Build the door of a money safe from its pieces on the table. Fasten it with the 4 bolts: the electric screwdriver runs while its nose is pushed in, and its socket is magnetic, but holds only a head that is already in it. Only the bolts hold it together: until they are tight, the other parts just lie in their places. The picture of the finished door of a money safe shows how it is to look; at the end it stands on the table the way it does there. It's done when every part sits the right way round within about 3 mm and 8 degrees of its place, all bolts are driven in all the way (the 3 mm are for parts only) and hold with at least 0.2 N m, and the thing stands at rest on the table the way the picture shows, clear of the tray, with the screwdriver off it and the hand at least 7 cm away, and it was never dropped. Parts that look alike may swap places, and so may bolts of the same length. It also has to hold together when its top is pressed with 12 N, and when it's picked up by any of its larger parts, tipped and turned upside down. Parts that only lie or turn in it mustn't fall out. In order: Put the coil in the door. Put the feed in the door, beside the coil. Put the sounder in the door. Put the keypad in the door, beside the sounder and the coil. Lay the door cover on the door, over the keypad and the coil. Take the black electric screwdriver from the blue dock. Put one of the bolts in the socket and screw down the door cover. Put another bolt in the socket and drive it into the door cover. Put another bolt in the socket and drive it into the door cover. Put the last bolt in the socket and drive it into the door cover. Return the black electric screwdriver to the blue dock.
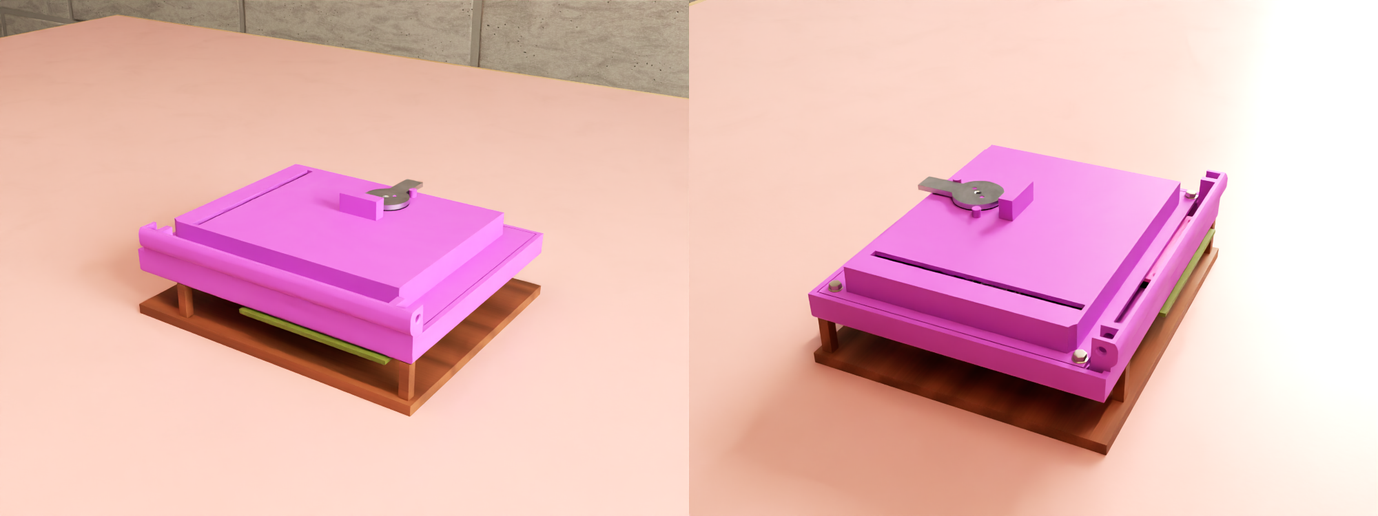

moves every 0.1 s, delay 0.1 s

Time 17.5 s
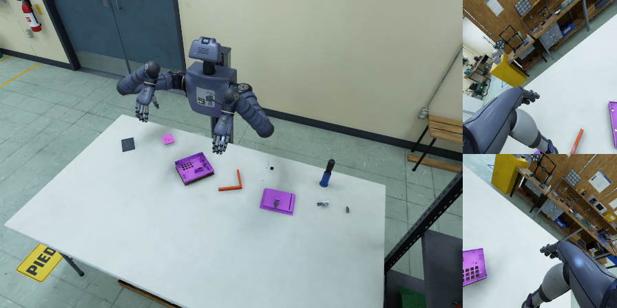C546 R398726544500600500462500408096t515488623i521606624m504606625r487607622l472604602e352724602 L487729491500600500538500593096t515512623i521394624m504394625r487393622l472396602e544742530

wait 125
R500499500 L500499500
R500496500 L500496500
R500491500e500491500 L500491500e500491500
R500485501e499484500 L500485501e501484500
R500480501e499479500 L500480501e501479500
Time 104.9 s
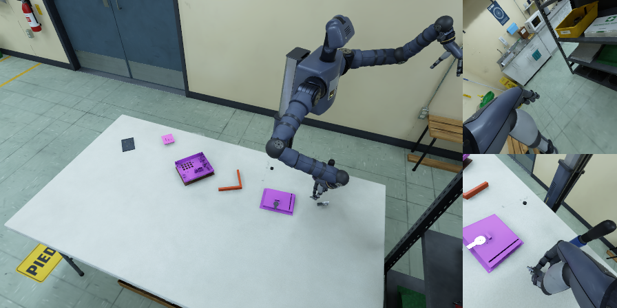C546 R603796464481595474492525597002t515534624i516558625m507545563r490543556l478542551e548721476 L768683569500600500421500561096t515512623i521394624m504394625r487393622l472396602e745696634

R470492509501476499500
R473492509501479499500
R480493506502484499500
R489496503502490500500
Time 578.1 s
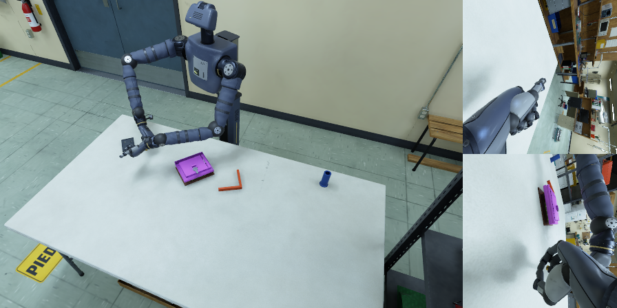C546 R371811567474583451586497450000t518539606i519551608m507545563r490543556l478542551e349711653 L350775536407483532534431564000t565405580i522468566m505471563r489471563l472462572e479767561

R504503498499489500500
R504503497499488501500e506497485
R505504497500487501500 Le501499499
R504503497500487500500e507502488
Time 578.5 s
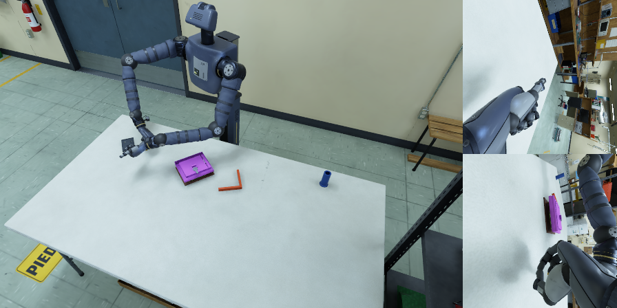C546 R373812566482583447593497464000t518539606i519551608m507545563r490543556l478542551e351709647 L350775536407483532535431564000t565405580i522468566m505471563r489471563l472462572e479768561

R503501496499489498500
R502502497498491496500e503511496
R500500496498492495500
R498499496498493494500e503513499
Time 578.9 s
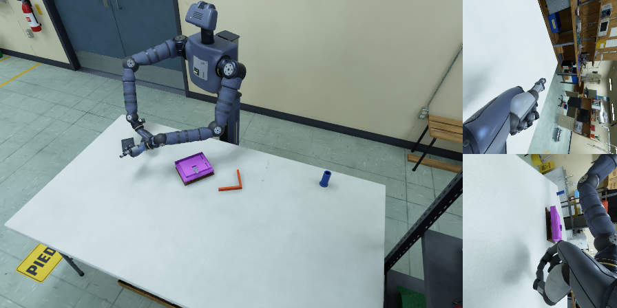C546 R374813564496582443598492481000t518539606i519551608m507545563r490543556l478542551e354712643 L350775536407483532534431564000t565405580i522468566m505471563r489471563l472462572e480768561

R498498496498493494500
R499499497498494494500e504515499
R499498497498494494500
R499497498499495494500
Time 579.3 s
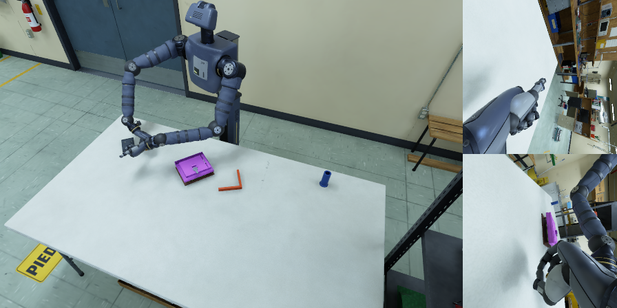C546 R374812563509580441598482491000t518539606i519551608m507545563r490543556l478542551e355718642 L350775536407483532535431564000t565405580i522468566m505471563r489471563l472462572e480767561

hold
hold
hold
hold
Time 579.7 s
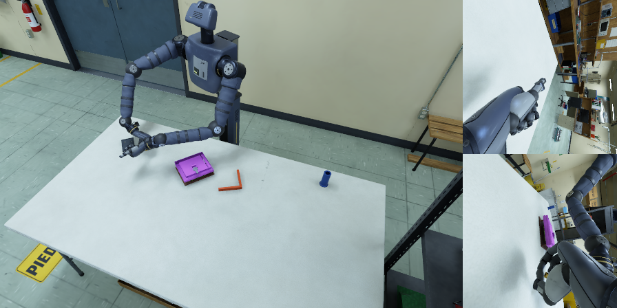C546 R374811562513580441598479493000t518539606i519551608m507545563r490543556l478542551e356719641 L350775536407483532535431564000t565405580i522468566m505471563r489471563l472462572e480767561

hold
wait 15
R500499500e499503502
R499498498
R498497497
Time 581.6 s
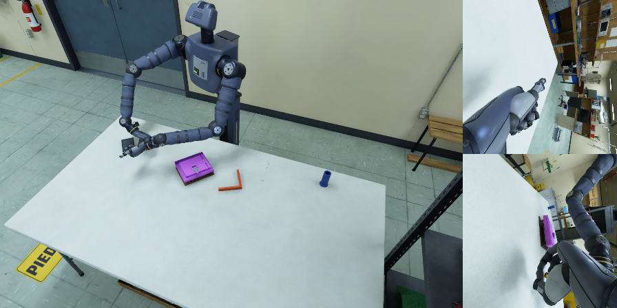C546 R374811562513580441598479493000t518539606i519551608m507545563r490543556l478542551e356720642 L350775536407483532535431564000t565405580i522468566m505471563r489471563l472462572e480766561

R500496496t501504498e499503501
R501497497
hold
R500498500e499503503
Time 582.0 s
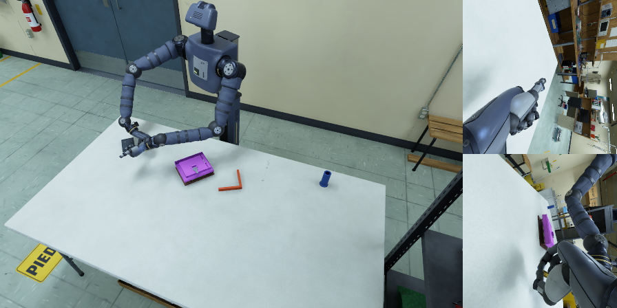C546 R373810561513580441598479493000t518539606i519551608m507545563r490543556l478542551e356720642 L350775536407483532534431564000t565405580i522468566m505471563r489471563l472462572e480767561

R500498500
R500498501
R499498500e498503504
hold
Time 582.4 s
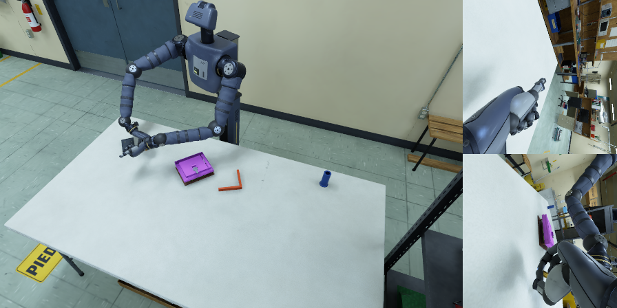C546 R373810561513580441598479493000t518539606i519551608m507545563r490543556l478542551e355721644 L350775536407483532535431564000t565405580i522468566m505471563r489471563l472462572e479766560

R499500499
hold
R500500498
R501500498t499504498
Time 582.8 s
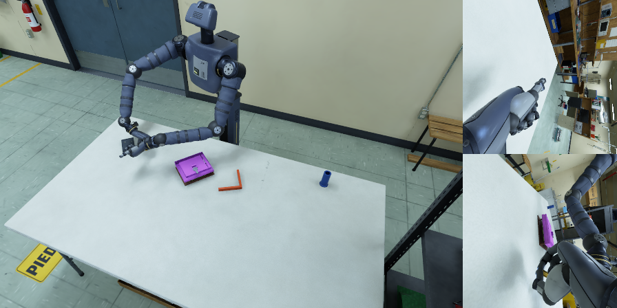C546 R373810561513580441598479493000t519539606i519551608m507545563r490543556l478542551e355722644 L350775536407483532535431564000t565405580i522468566m505471563r489471563l472462572e480767560

hold
R502499499
R502498500 L500500501501499500500
R501497501
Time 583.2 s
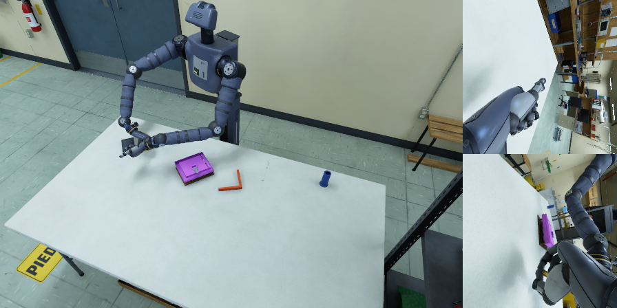C546 R374810560513580441598479493000t519539606i519551608m507545563r490543556l478542551e355722644 L350775536407483532535431564000t565405580i522468566m505471563r489471563l472462572e480767560

R500497501
R499497501
R498498500
hold
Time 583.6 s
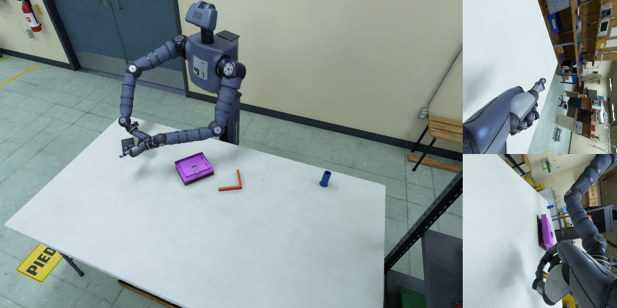C546 R373809560513580441598479493000t519538606i519551608m507545563r490543556l478542551e355721644 L350775536407483532534431564000t565405580i522468566m505471563r489471563l472462572e479767561

R500500499 L501500500
R501500498500501502500
R502500498502506506500
R502500499503510511500
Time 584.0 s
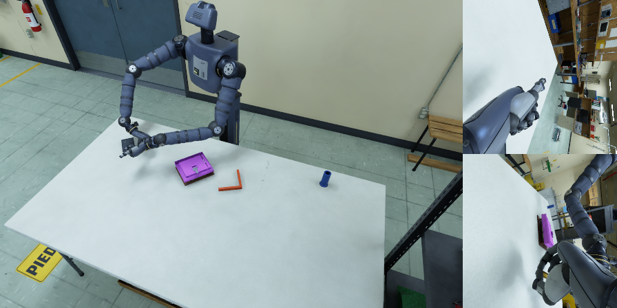C546 R373809560511580441598480492000t519538606i519551608m507545563r490543556l478542551e355721644 L350775535407482531534431564000t565405580i522468566m505471563r489471563l472462572e480767561

R502499499503512513500
R501499500503512513500
R501499500503512513500
R501499499504512513500
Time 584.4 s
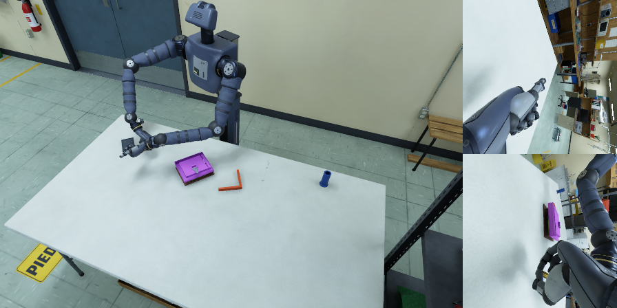C546 R373810560488582445597498476000t518538606i519551607m507545563r490543556l478542551e352713646 L350775536407483532535431564000t565405580i522468566m505471563r489471563l472462572e480767560

R502500499504512512500
R502500499503512512500
R502500500503512513500
R501499499503512513500
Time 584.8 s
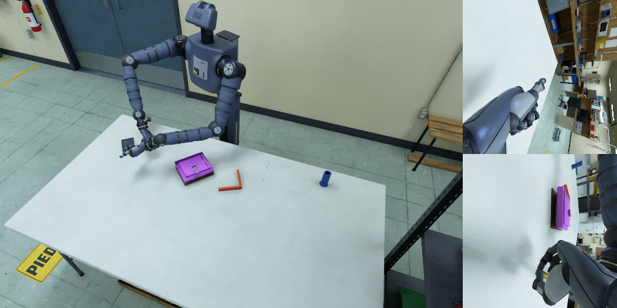C546 R373810560463580453589517459000t518538606i519551607m507545563r490543556l478542551e354706641 L350775536407482532535431564000t565405580i522468566m505471563r489471563l472462572e480767561

R501499499503513513500t499505497e516488476
R501500499504513513500e517493478
R501500499504512513500 Le500502500
R501500499503512513500e516503481
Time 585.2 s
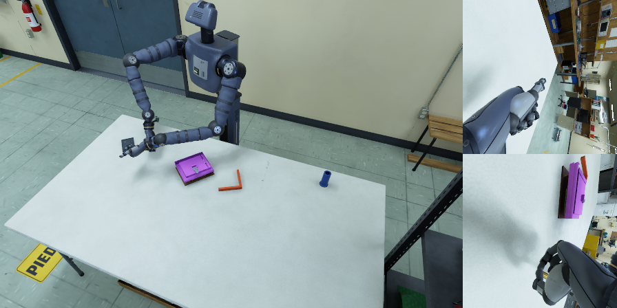C546 R372809560438572469573538443000t518539606i519550607m507545563r490543556l478542551e362701629 L350775535407482532535431564000t565405580i522468566m505471563r489471563l472462572e480765560

R501501499503512513500e514508484 Le500510501
R500499498503512513500i501496498e514510485
R501500499504512513500e514515486 Le500502501
R501499499503511511500t499504498i500497499e513514489
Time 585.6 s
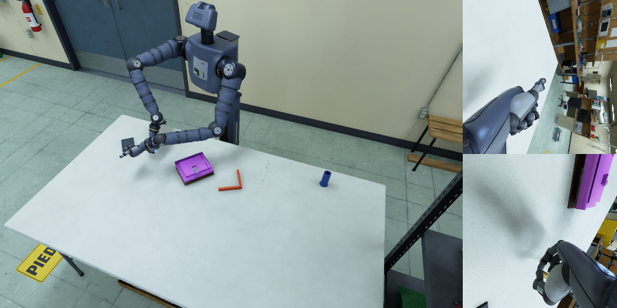C546 R371810560421559485553553434000t518539606i520550607m507545563r490543556l478542551e368706623 L350775536407483531534431563000t565405580i522468566m505471563r489471563l472462572e480768560

R501499499502507506500i500497499m500500501r500500501l501499501
R501501500501502502500t499505497
R500499500r499500500
Rm500500499r500500499l500501499
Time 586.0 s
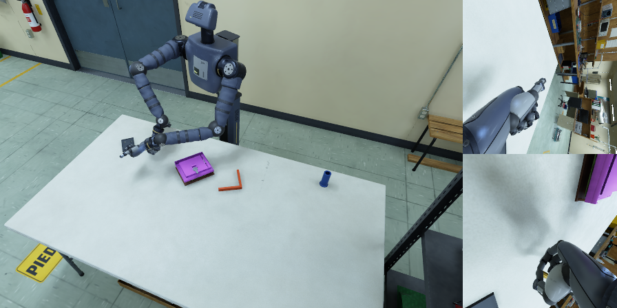C546 R371809561416553493543559432000t518539607i519550607m507545563r490543557l478541552e370708621 L350775536407483531534431563000t565405580i522468566m505471563r489471563l472462572e480766560

hold
hold
hold
R500500500
R500500501e496506504
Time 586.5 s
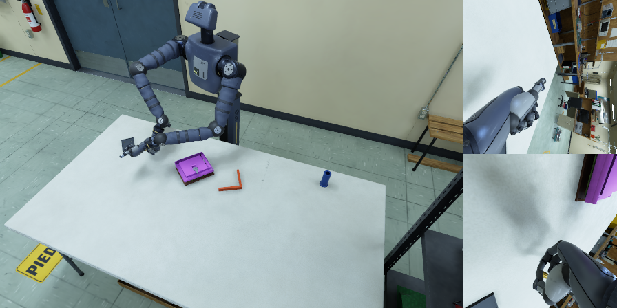C546 R372809561416553493543559432000t518539607i519550607m507545563r490543556l478542551e370708621 L350775536407483531534431563000t565405580i522468566m505471563r489471563l472462572e480767560

R500501502
R500503503e494509506
R501504504 Le500501501
R502504505e495510507
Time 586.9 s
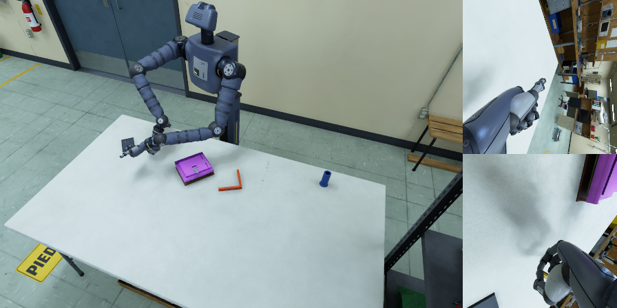C546 R372810561416553493543559432000t516539606i519550608m507545563r490543556l478542551e368711623 L350776536407483531534431563000t565405580i522468566m505471563r489471563l472462572e480768561

R501503505
R501505506t502504498m500500501e495511507
R501503503i501496498m500500502r500500501l501499501
R501502502t502504498i501496497
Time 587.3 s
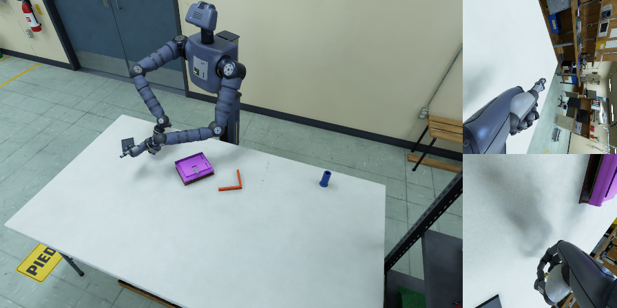C546 R372812563416553493543559432000t516540606i519550608m507545563r490543556l478542551e366714626 L350775536407482531534431564000t565405580i522468566m505471563r489471563l472462572e480767561

Rm499500500
Rm500500499r500500499
Rl500501499
Rr499501499
hold
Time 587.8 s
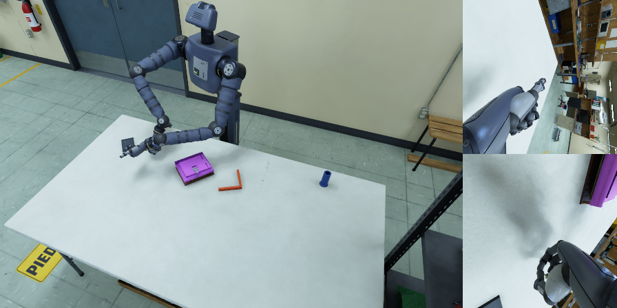C546 R372812563416553493543559432000t517539606i520550608m507545563r490543556l478542551e366715626 L350775536407482531534431564000t565405580i522468566m505471563r489471563l472462572e480767561

hold
Rm500501499
hold
hold
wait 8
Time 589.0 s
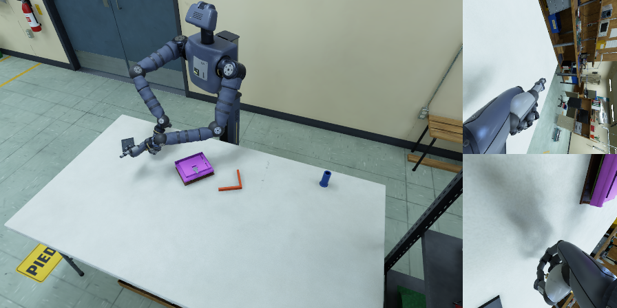C546 R372812563416553493543559432000t517539606i520550608m507546562r489543556l478542551e366715626 L350775536407482531534431564000t565405580i522468566m505471563r489471563l472462572e480767561

hold
hold
hold
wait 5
R501499502e498503503 L499498499
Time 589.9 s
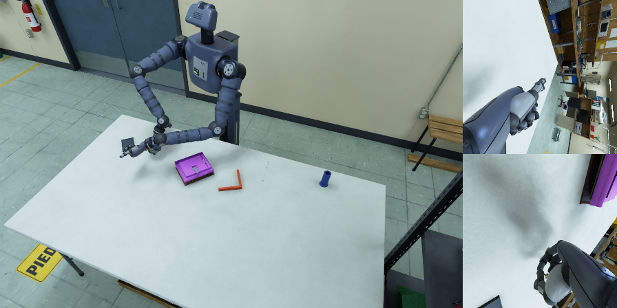C546 R372812563416553493543559432000t517539606i520550608m507546562r489543556l478542551e366715626 L350775536407482531534431564000t565405580i522468566m505471563r489471563l472462572e480767561

R503499507499501499500e493507510 L498493494
R507497511499503496500e489511515 L498487488
R511490506498507492500e488512518 L503480484497501500500
R513483498497511489500e490512517 L511476484493501501500
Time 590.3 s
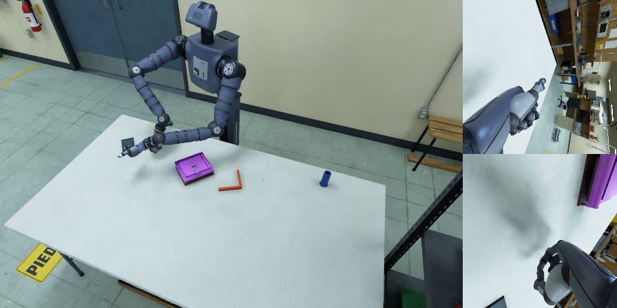C546 R374811566418557495543556429000t517539606i520550608m507545562r489543556l478542551e363717630 L349772532407482531534431564000t565405580i522468566m505471563r489471563l472462572e479765558

R514483494496513487500t501502499i500500499m500499503r500499502l501499502 L526476492488501503500
R515488494495513487500t501498500i499505500m500498507r501498506l501497504 L540481502485502504500
R516490493494515486500t501495500i499508500m499498511l500499505 L547483507483502505500
R517492493493515485500t500495501i499508501r500499503l500499504 L548483508482502505500
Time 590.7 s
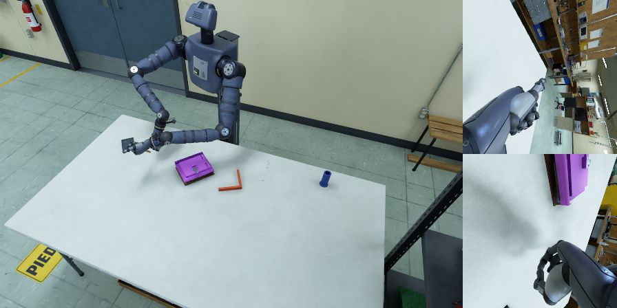C546 R381805564430572505538543418000t517539606i519553607m507544567r490541560l479540554e360721635 L362762530408484536539446575000t565405580i522468566m505471563r489471563l472462572e490765554

R515495494493514486500t500497501r500500502 L547486510482503505500
R514498495492514487500r500500502l500500502 L547488511482503506500
R515499494491514487500r500500502l500500502 L548490512482502506500r500499495
R516499493490515486500r500500502 L548492513482502506500
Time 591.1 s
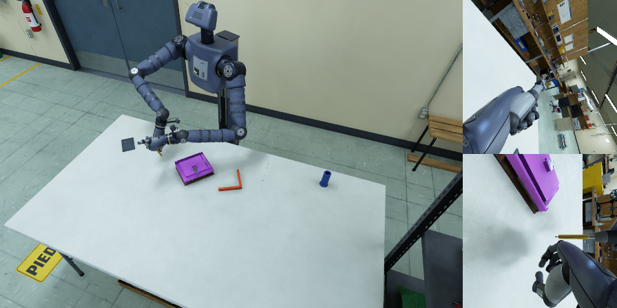C546 R389804561451587509524523406001t517535607i518559608m506543574r490541564l478540558e360727638 L386756534411488544545475586000t565405580i522468566m505471562r489471563l472462571e517766553

R516498494490514487500r500499503l501499502 L547496514483503506500
R515499496490513489500r500499502 L543502513484503505500
R514498495489514489500e502515507 L536508510487502504500
R515498495489515489500 L527511507490501503500
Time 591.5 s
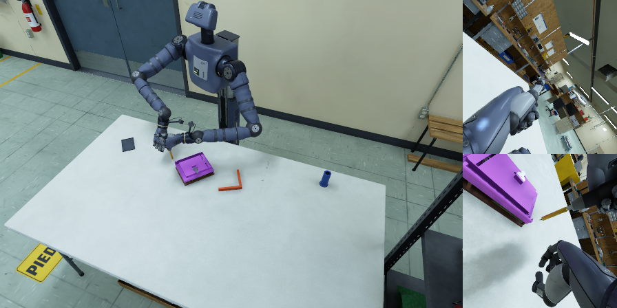C546 R397804558470595503505505400001t517535607i518559608m506543574r490540566l479539560e361734642 L404757539413493548549499587000t565405580i522468566m505471562r489471563l472462571e535760553

R516498495488514489500 L514513504494501502500
R517499495487514490500 L504512502
R518500495486515490500 L500508501
R518501495486515491500
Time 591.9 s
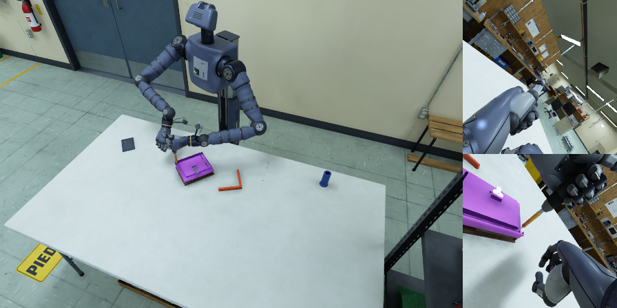C546 R403803555483598492485489402001t517535607i518559608m506543574r490540566l479539560e363741645 L408762540413493549549504587000t565405580i522468566m505471562r489471563l472462571e538759554

R515501496488513493500
R511500498491509495500
R506500499
hold
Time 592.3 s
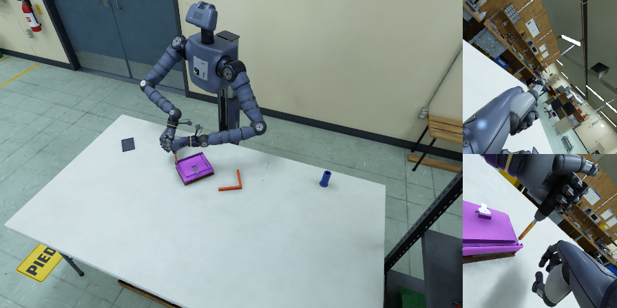C546 R410803553490597478468476408001t517535607i518559608m506543574r490540566l479539560e369751648 L408762540413493550549504587000t565405580i522468566m505471562r489471563l472462571e538759554

R500500500500500500500
hold
hold
R500500501
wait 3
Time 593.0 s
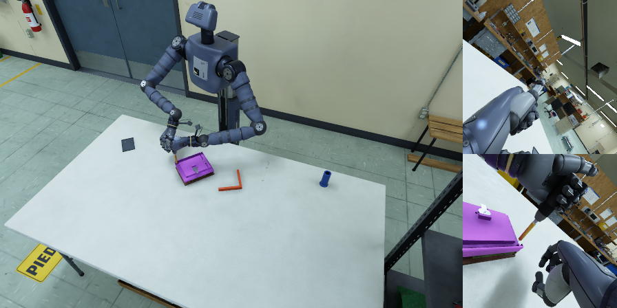C546 R410804553490597478468476408001t517535607i518559608m506543574r490540566l479539560e369751648 L408762540413493550549504587000t565405580i522468566m505471562r489471563l472462571e538759554

hold
hold
hold
hold
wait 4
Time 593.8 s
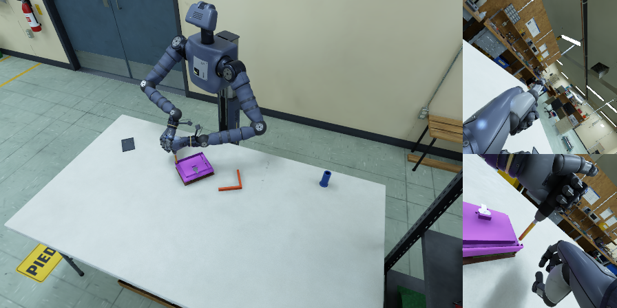C546 R410804553490597478468476408001t517535607i518559608m506543574r490540566l479539560e369751648 L408762540413493550549504587000t565405580i522468566m505471562r489471563l472462571e538759554

hold
hold
hold
hold
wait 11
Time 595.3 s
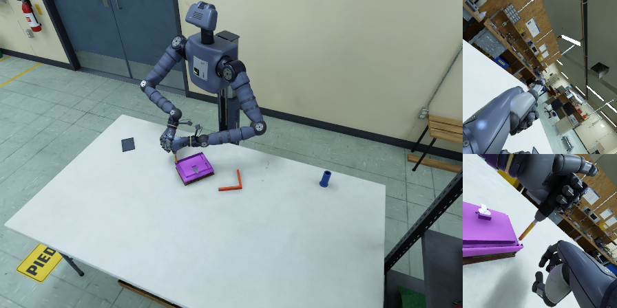C546 R410804553490597478468476408001t517535607i518559608m506543574r490540566l479539560e369751648 L408762540413493550549504587000t565405580i522468566m505471562r489471563l472462571e538759554

hold
hold
hold
hold
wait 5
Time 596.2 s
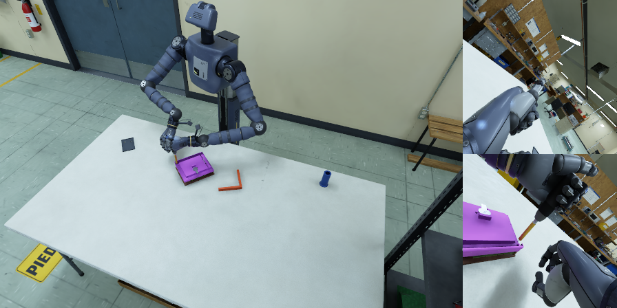C546 R410804553490597478468476408001t517535607i518559608m506543574r490540566l479539560e369751648 L408762540413493550549504587000t565405580i522468566m505471562r489471563l472462571e538759554

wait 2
L499502501
L498505501
L498506502
L499505502
L501503502
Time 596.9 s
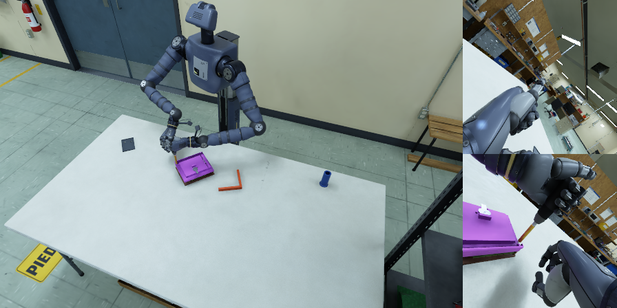C546 R410804553490597478468476408001t517535607i518559608m506543574r490540566l479539560e369751648 L407764541413493550549504587000t565405580i522468566m505471562r489471563l472462571e537760554

L501501502
L500499502
L499499502
L499500501
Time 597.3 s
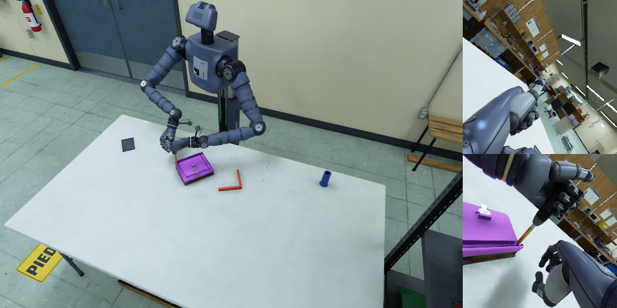C546 R410804553490597478468476408001t517535607i518559608m506543574r490540566l479539560e369751648 L408765541413493550549504587000t565405580i522468566m505471562r489471563l472462571e538760555

L498500500
L498500499
L500500498
hold
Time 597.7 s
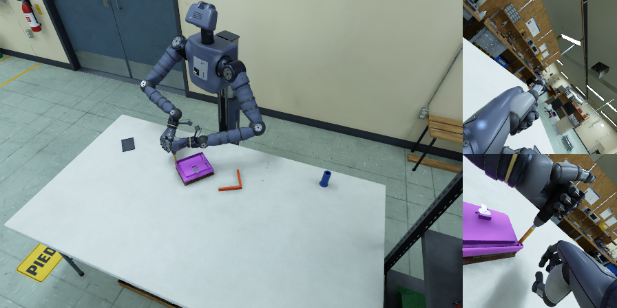C546 R410804553490597478468476408001t517535607i518559608m506543574r490540566l479539560e369751648 L407765541413493550549504587000t565405580i522468566m505471562r489471563l472462571e537761555

L502500499
L502501500
L501501501
L500501502
